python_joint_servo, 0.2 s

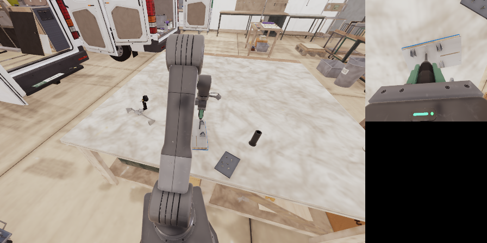R joints 16 45 75 -1 60 -88, 577 -221 161, 0 -1 -100, -95 31 0, 32. Torso joints 449. Base. Camera -85 -12 736, 72 -10 -68, -13 -99 0
arm.servo_j([0.283, 0.785, 1.309, -0.011, 1.045, -1.529])
arm.gripper.move(0.032)
torso.move(0.449)
base.move(0.000, 0.000, 0.000)

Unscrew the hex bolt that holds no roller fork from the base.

arm.servo_j([0.281, 0.784, 1.305, -0.019, 1.059, -1.009])
arm.gripper.move(0.000)
